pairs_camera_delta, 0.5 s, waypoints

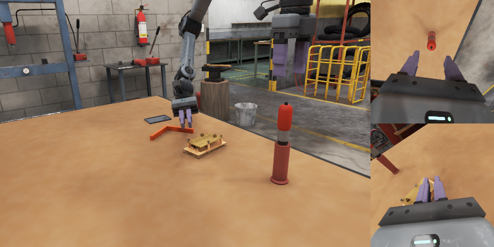R 3 0 914, 5 66 -75, -98 16 7, 14. L 249 -129 620, 4 94 34, 85 -21 49, 62. Base. Camera 400, -4 -94 -33

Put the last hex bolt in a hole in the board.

R: position x=-27 y=-35 z=+86 rotation rx=+20.0 ry=+22.8 rz=-18.7 | L: position x=+0 y=+0 z=+0 rotation rx=+0.0 ry=+0.0 rz=+0.0 | base forward=+0 left=+0 turn_left=+0.0
